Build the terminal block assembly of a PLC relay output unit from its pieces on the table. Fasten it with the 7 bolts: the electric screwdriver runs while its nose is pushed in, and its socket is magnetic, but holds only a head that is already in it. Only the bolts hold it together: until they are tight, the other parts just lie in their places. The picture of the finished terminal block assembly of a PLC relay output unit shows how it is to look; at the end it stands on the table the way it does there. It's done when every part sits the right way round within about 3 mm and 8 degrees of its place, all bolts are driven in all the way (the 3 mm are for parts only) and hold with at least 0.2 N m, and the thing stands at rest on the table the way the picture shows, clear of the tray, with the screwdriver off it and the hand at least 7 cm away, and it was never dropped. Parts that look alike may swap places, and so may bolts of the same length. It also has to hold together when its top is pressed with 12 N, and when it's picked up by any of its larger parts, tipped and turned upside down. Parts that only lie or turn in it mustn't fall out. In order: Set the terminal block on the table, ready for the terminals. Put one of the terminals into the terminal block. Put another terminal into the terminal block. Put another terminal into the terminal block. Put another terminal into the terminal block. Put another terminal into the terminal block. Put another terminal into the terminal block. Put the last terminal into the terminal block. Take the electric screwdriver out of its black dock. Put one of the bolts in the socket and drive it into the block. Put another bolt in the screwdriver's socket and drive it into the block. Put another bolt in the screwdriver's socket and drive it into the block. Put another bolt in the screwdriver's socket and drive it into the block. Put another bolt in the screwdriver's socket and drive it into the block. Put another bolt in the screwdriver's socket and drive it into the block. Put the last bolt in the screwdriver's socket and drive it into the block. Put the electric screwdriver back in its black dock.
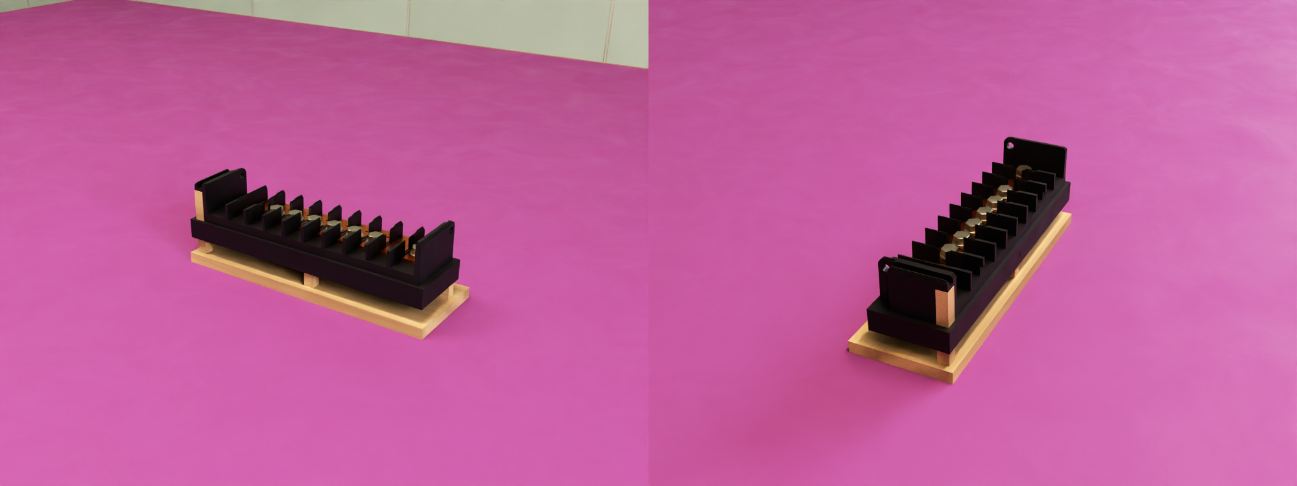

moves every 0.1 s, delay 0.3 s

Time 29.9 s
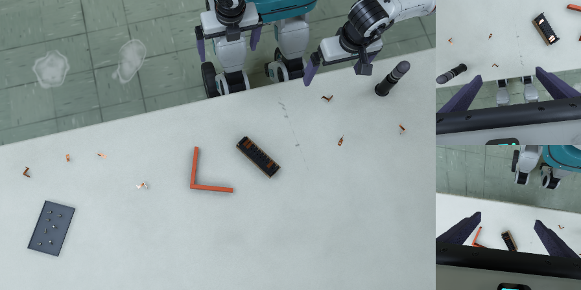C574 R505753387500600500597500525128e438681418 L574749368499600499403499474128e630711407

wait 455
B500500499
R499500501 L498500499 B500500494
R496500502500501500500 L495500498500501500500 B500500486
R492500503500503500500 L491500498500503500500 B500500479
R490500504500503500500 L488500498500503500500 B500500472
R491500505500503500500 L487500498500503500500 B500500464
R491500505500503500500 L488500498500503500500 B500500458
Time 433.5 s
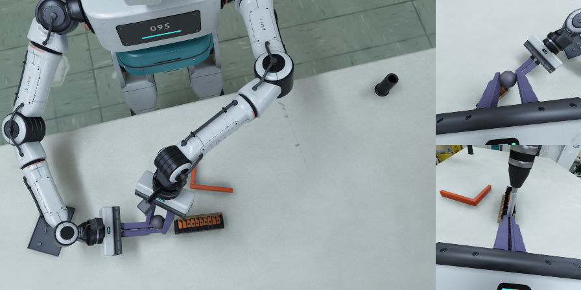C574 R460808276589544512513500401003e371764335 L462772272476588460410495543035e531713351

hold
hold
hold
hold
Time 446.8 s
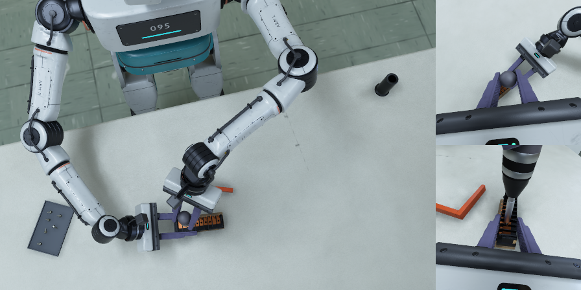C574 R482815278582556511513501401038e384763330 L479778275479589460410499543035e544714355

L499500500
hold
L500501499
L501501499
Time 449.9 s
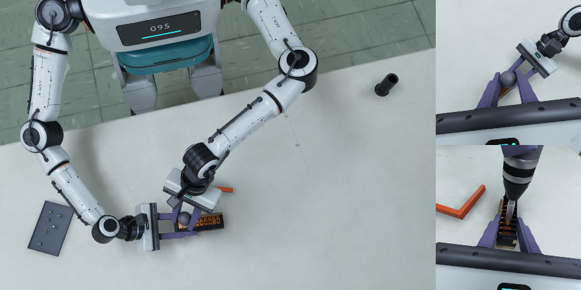C574 R482815278582556511513501401038e384763330 L479779275479589459410499543035e544714354

hold
L500500500
hold
hold
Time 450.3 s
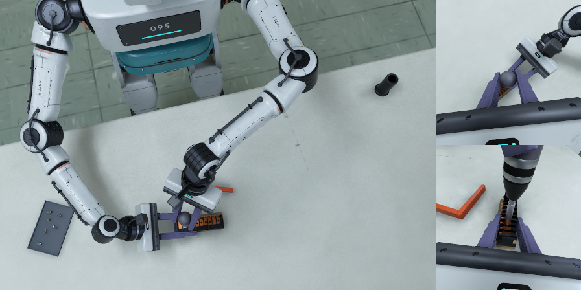C574 R482815278582556511513501401038e384763330 L479779275479589459410499543035e545714355

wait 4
L500501500
hold
L500503500
L500504500
L500505500
L500505500
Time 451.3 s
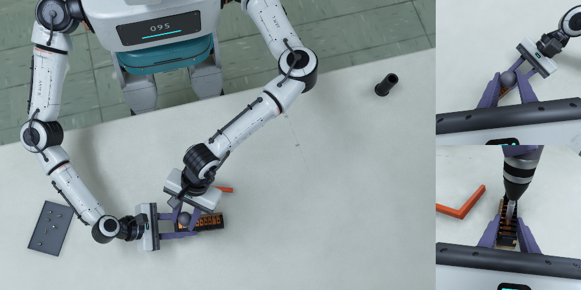C574 R482815278582556511513500401038e384763330 L479779275479589459410499543035e544714354

L500505500
L500505500
L500506501
hold
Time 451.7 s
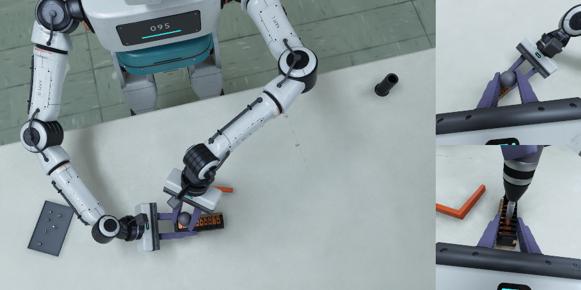C574 R482815278582556511513501401038e384763330 L479779275479589459410499543035e544715354

L500506501
hold
L500506500
hold
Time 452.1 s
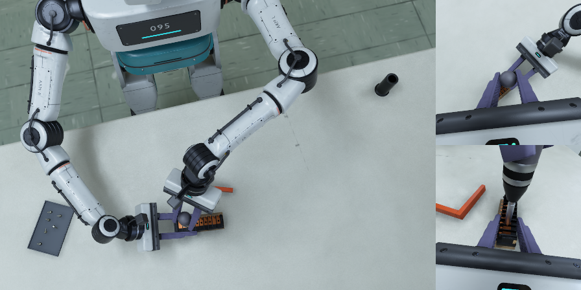C574 R482815278582556511513500401038e384763330 L479780275479589459410499543035e545715354

hold
hold
hold
hold
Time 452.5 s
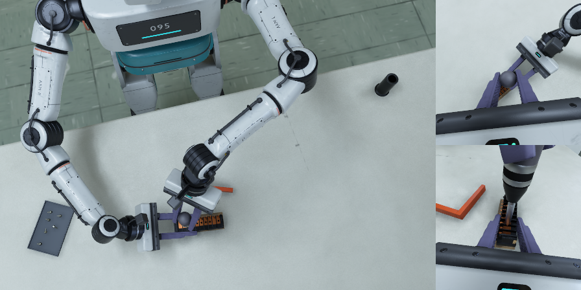C574 R482815278582556511513500401038e384763330 L479780275479589459410499543035e545715354

hold
hold
hold
hold
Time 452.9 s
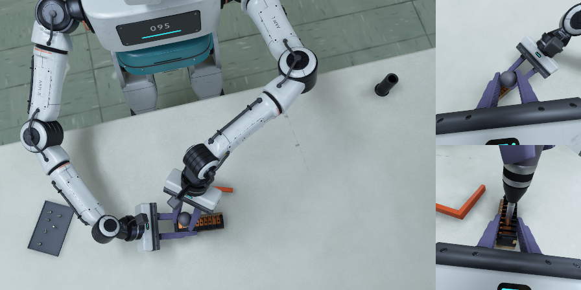C574 R482815278582556511513501401038e384763330 L479780275479589459410499543035e544715354

hold
hold
hold
hold
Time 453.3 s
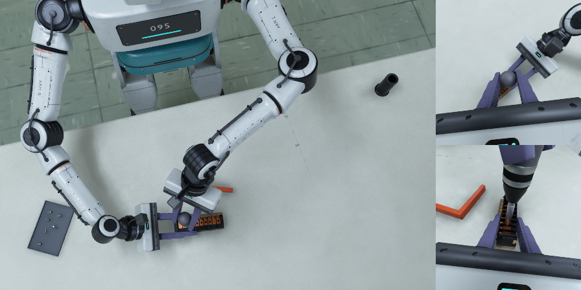C574 R482815278582556511513501401038e384763330 L479780275479589459410499543035e544715354

hold
hold
hold
hold
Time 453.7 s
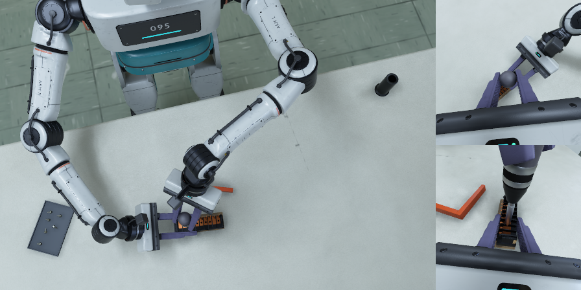C574 R482815278582556511513501401038e384763330 L479780275479589459410499543035e544715354

hold
hold
hold
hold
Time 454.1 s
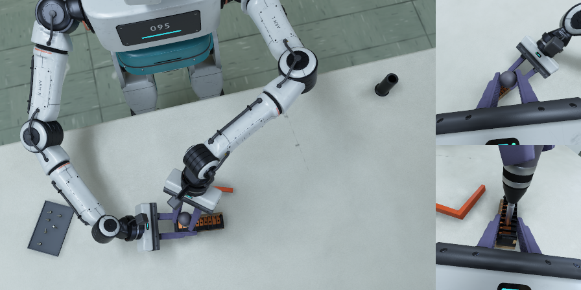C574 R482815278582556511513501401038e384763330 L479780275479589459410499543035e545715354

hold
R501501500 L500503501
R501502500 L500501501
L500500500
R500503500 L500498500
L500494500
L500489500
R500503500 L500484500
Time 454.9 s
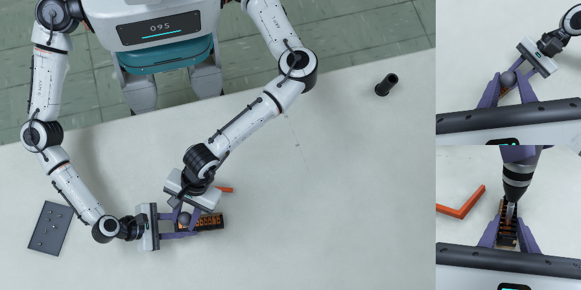C574 R482815278582556511513501401038e384763330 L479780275479589459410499543035e545715354

L499487500
R500502500 L500491500
L500494500
R500501500
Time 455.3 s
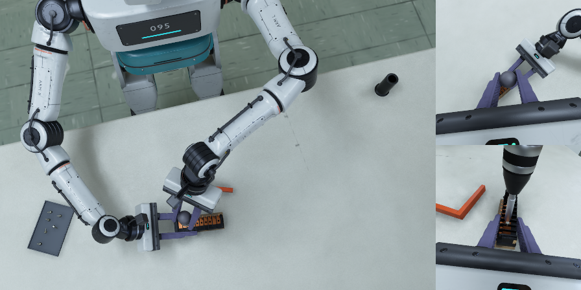C574 R483815278582556511513501401038e384764330 L479775275479589460410499543035e544713355

hold
hold
hold
hold
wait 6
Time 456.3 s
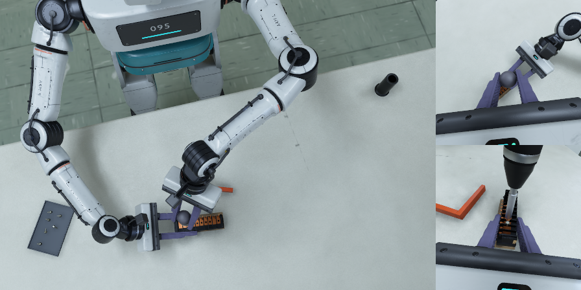C574 R483815278582556511513500401038e384764330 L479774275479589459410499543035e544713355

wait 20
R500501500500500500516
hold
hold
hold
hold
hold
R499498499
R497495499
R492489499
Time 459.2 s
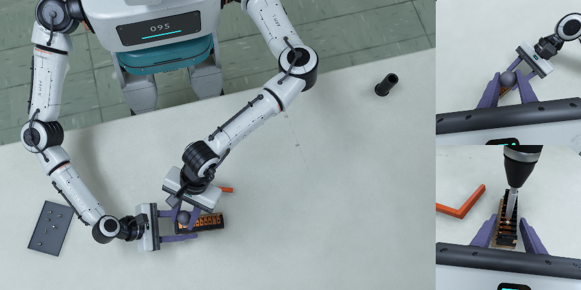C574 R482815278582556511513501401054e384764330 L479774275479589460410499543035e544713355

R487484498
R482480497499500500500 L500497500
R480478497499499500500 L499495500
R477480498496497501460 L495492500e495493500
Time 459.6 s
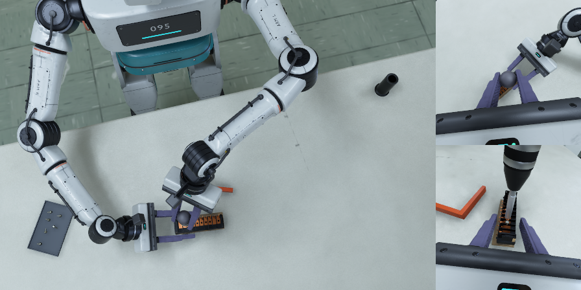C574 R479811277582556511513500401054e381762330 L479774275479589460410499543035e544713355

R474485499491494502460 L489490499
R469491498485490503460 L484489498
R465496498479485505500 L480490497
R464501498475481506467 L477491497
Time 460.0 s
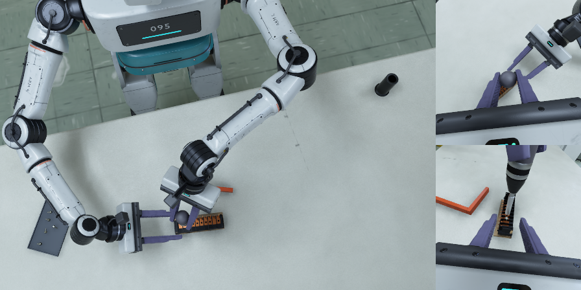C574 R467802276580559510519490402054e372758331 L475771275479589460410499543035e542711354

R463503497474479507500e483489505 L476492497
R462504497474479508500 L479493497
R462504499474478508500 L484495498
R462504499475476508500 L490496498
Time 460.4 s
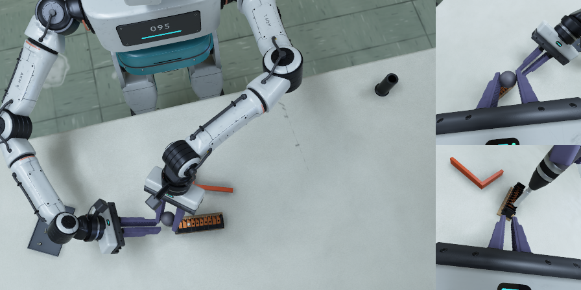C574 R450803275572569507548458422014e364754334 L465767273479589460410499543035e533710352

R461504499477475509500
R462504499478475510500 L499498500
R463504499479474510500 L499499500
R463504499480474510500 L499499500
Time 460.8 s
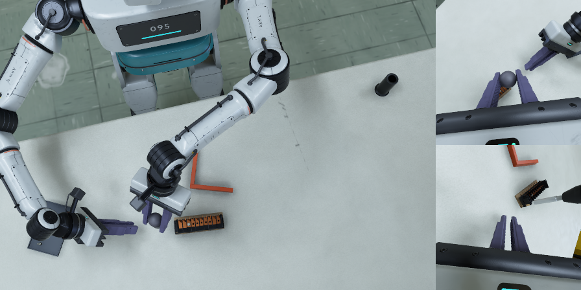C574 R435804274562578503572445459011e357751337 L462766272480589460410499543035e528709351

R462503499481473510500e487490507
R461503500482472511500 Le500497500
R460503500483472512500
R460503500485471512500
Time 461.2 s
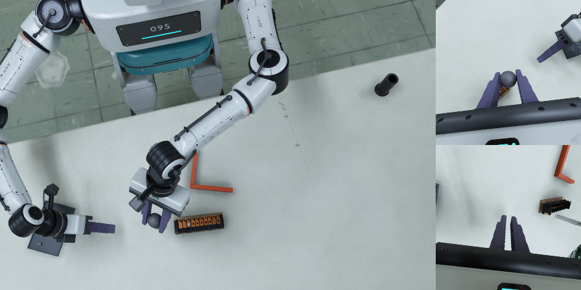C574 R416806273547588499587454515011e351747340 L461766272479589460410499543035e527710351

R460503500487471512500
R461503500488471513500
R460503500489470513500
R464504500491473512500
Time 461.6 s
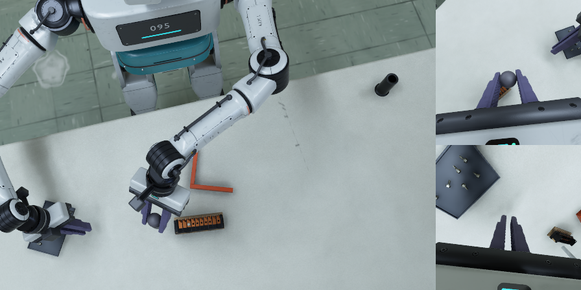C574 R398807273532595495576478561011e346744344 L461766272479589460410499543035e527709351

R471506501493478510500
R480508501495484507500
R489509500498491504500
R495507500499496502500
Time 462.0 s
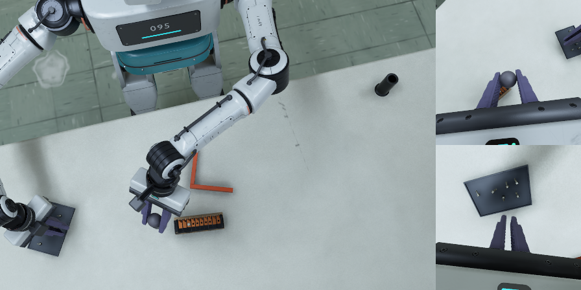C574 R384809273518598492550498587011e343742347 L461766272479589460410499543035e527709351

R499503501
R500501501
hold
R500500500
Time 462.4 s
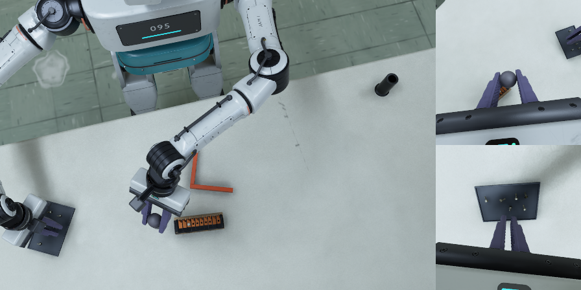C574 R382812273516598492544501590011e342742348 L461766272479589460410499543035e527709351

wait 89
R500502501
R499504501
R498506502500499500500
R498507502
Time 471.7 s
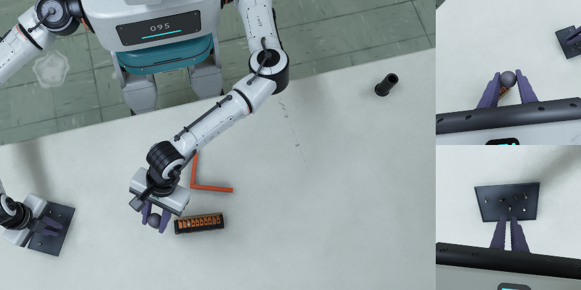C574 R382812273516598492545500589011e342742348 L461766272479589460410499543035e527709351

R498508502500499500500
R498508501
R499507501
R500505500
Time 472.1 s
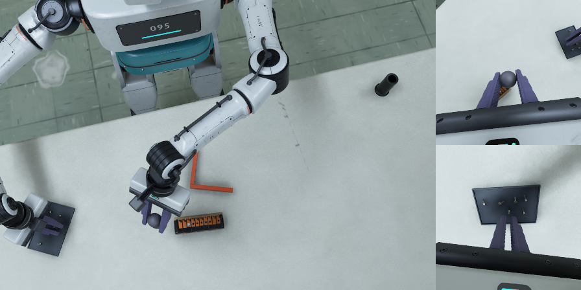C574 R381815274516598492543500590011e342743348 L461766272479589460410499543035e527709351

R500504500
R500503500
R500502500
R500502500
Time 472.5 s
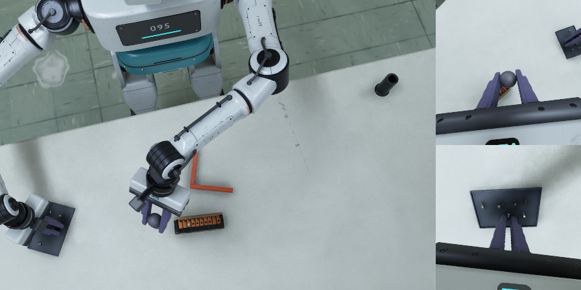C574 R381818274516598492543500590011e342744348 L461766272479589460410499543035e527709351

hold
hold
hold
hold
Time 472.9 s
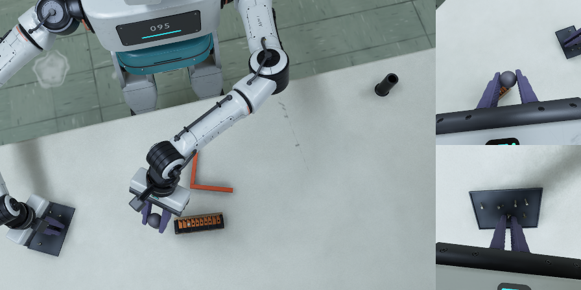C574 R381819274516598492543500590011e342744348 L461766272479589460410499543035e527709351

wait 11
R500500500500500500489
hold
hold
hold
hold
hold
hold
hold
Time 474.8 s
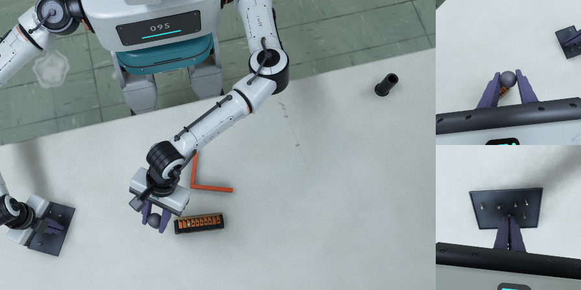C574 R381819274516598492543500590003e342744348 L461766272479589460410499543035e527709351

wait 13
R500499500
R500496500
R501492500501501500500
R505487500502504498500
R511485500503509496500
R519488501506516493500
R525492501509521490500
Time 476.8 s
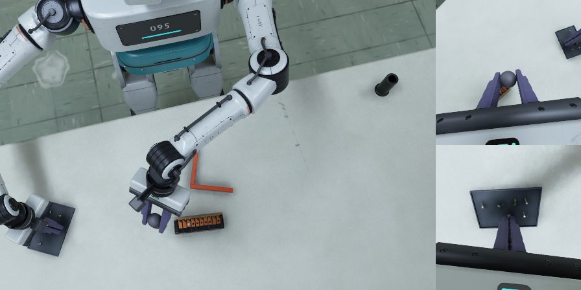C574 R381816274516598493545499589003e342744348 L461766272479589460410499543035e527709351

R531496501511525488500
R533499501513528488500e508503493
R533499501514528488500
R532498500515528488500
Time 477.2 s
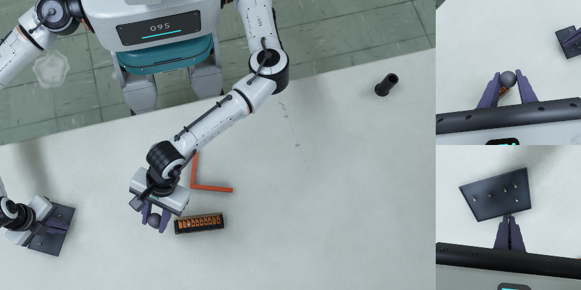C574 R392812274529596498569480569003e345745345 L461766272479589460410499543035e527709351

R532498500517528488500
R533498500518527489500
R533497500519526490500
R532497501520525490500
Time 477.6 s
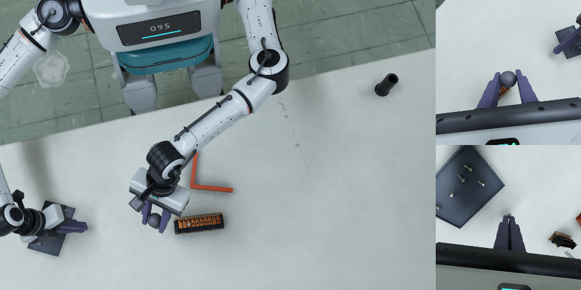C574 R407811275546589504585454527003e349747342 L461766272479589460410499543035e527709351

R531498501521525490500
R531498500522525491500
R531497500523524491500
R531497500524523491500e510506495
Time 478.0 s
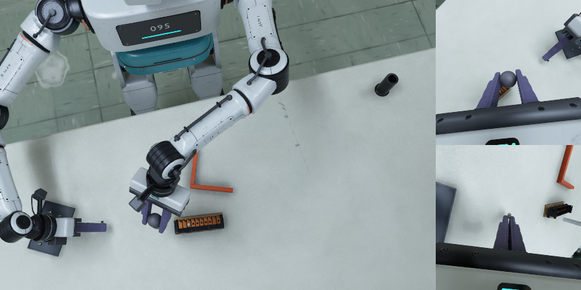C574 R419810275560580508580442483003e354751339 L461766272479589460410499543035e527709351

R530497499525522491500
R530496499526521492500
R530496500526520492500
R530496500527519492500
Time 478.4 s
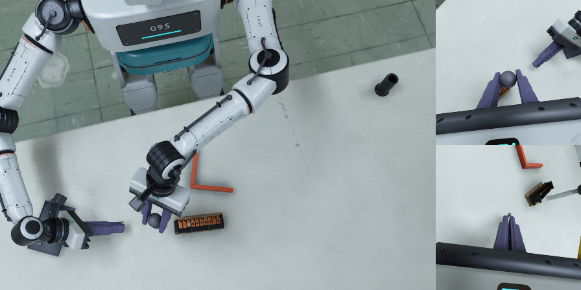C574 R433809275573567511557448436003e359755337 L461766272479589460410499543035e527709351

R529497499526517493500
R528498499524515494500
R526500500518511495500
R523501501512507496500
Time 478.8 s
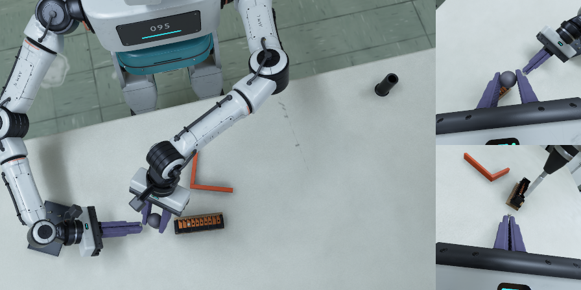C574 R447807275584553512528476407003e365759335 L461766272479589460410499543035e527709351

R518501501506504498500
R512502501
R506501501
R502500500
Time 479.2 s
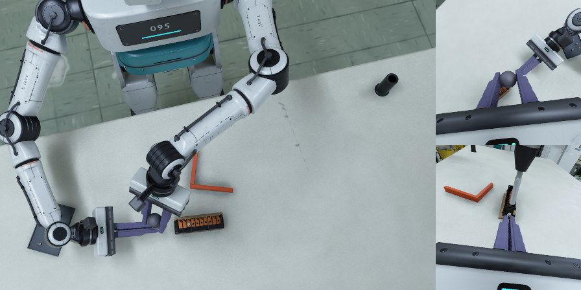C574 R459807275589544512513500401003e370763335 L461766272479589460410499543035e527709351

hold
R500500500
hold
hold
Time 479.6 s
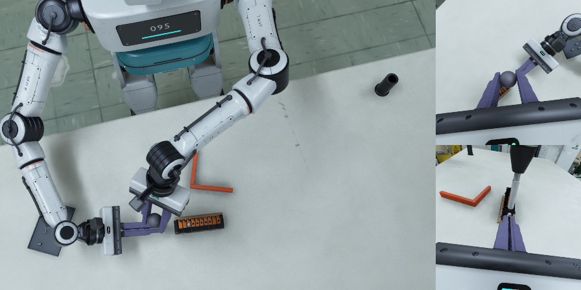C574 R461808275589544511513499401003e371763335 L461766272479589460410499543035e527709351

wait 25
L501500500500500501500
L501502500
L502505500500500501500
L502506501500500502500
L502505501
L501503501
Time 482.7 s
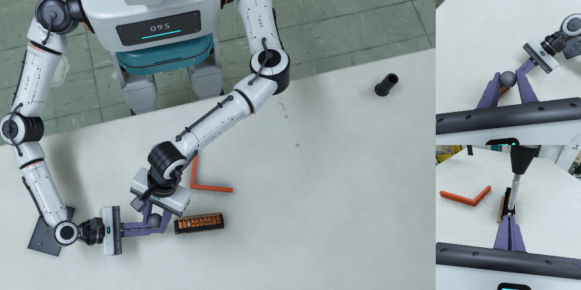C574 R460808275589544511513499401003e371763335 L462767272478589460410498543035e529710351

L501503500500500501500
L501502500
L501501501
L500501501
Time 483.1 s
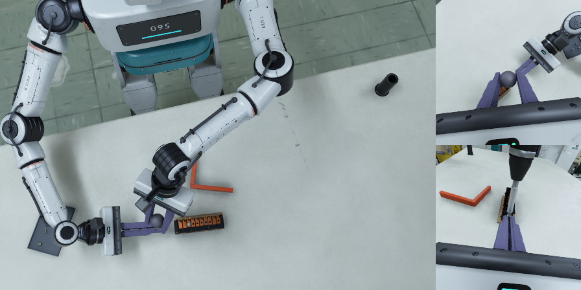C574 R460808275589544511513499401003e371763335 L462770272476588459410496543035e531711351

hold
L500501500
hold
L500501501
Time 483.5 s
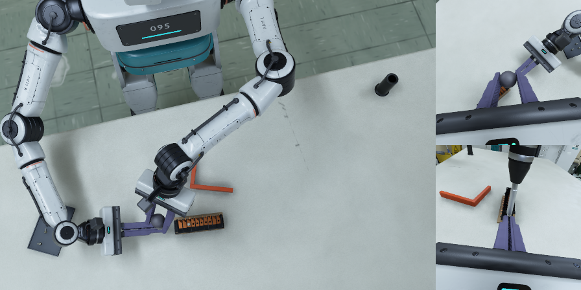C574 R460808275589544511513499401003e371763335 L463771272476588460410495543035e531712351

L499501501
L499502500
hold
L500502500
